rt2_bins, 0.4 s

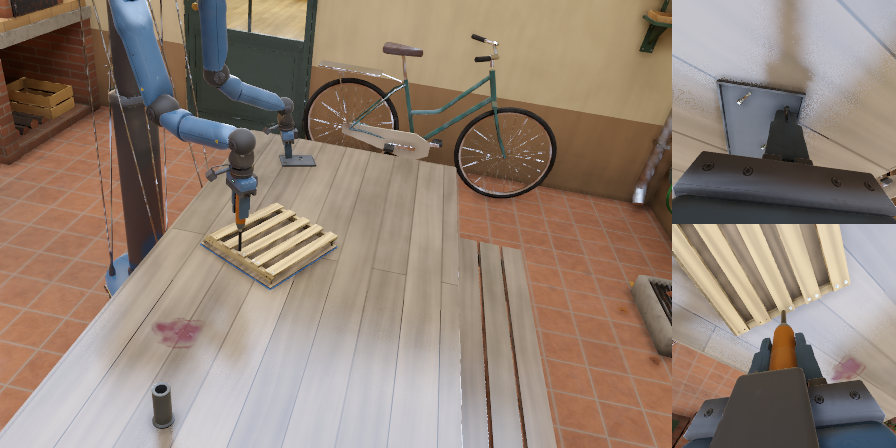R 531 -300 200, 0 0 -100, 88 -48 0, 30. L 289 456 17, 11 8 -99, -60 80 0, 2. Base. Camera 1273 -1474 1065, -30 79 -54, 90 42 12

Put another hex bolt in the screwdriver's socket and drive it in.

0 128 129 126 128 128 128 253 133 125 155 125 126 132 254 128 128 128
